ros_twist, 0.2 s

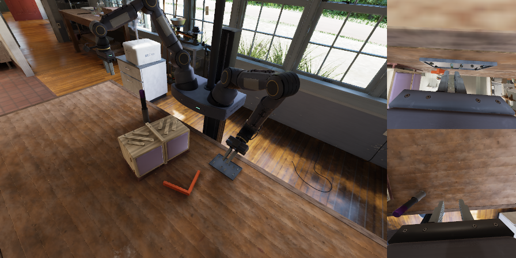R 452 -399 291, 0 0 -100, 0 -100 0, 36. L 339 388 33, 86 -6 -50, 7 100 1, 13. Base. Camera 900 605 725, -59 -47 -65, -65 76 5

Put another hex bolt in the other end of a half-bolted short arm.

right_twist: {linear: {x: 0.000, y: 0.000, z: 0.000}, angular: {x: 0.00, y: 0.00, z: 0.00}}
right_gripper: {position: 0.036}
left_twist: {linear: {x: 0.066, y: -0.003, z: -0.019}, angular: {x: 0.00, y: 0.00, z: -0.19}}
left_gripper: {position: 0.013}
cmd_vel: {linear: {x: 0.000, y: 0.000}, angular: {z: 0.00}}
